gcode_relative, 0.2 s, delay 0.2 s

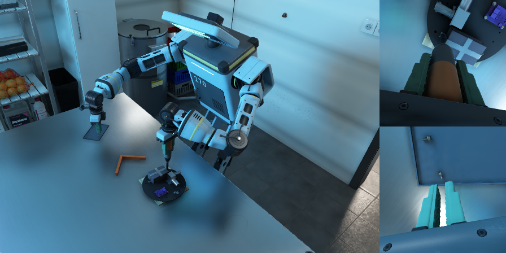R 614 -308 48, 1 1 -100, -63 -78 -1, 9. L 482 164 166, 4 1 -100, 98 17 4, 34. Base. Camera 1127 1029 1113, -53 -60 -60, -77 64 5

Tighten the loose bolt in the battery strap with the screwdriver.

T1 G91 G1 X0.0 Y0.0 Z0.0 A0.0 B0.0 C0.0 S9.4
T2 G91 G1 X0.0 Y-0.2 Z9.6 A0.0 B0.0 C0.0 S0.0
